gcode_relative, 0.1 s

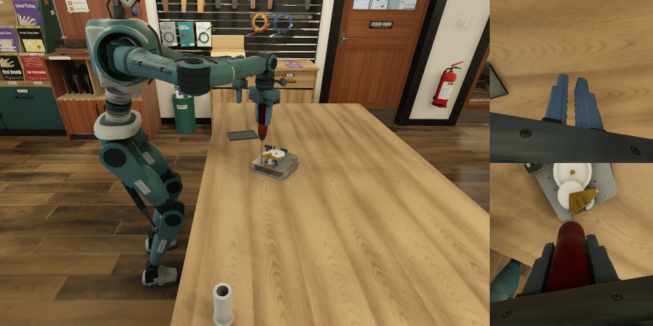R 506 -297 221, 0 0 -100, 53 -85 0, 36. L 539 260 124, 0 0 -100, 50 87 0, 10. Base. Camera 204 -1240 605, 21 84 -50, 97 -23 1

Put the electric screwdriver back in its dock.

T1 G91 G1 X0.0 Y-0.2 Z7.9 A0.0 B0.0 C0.0 S0.3
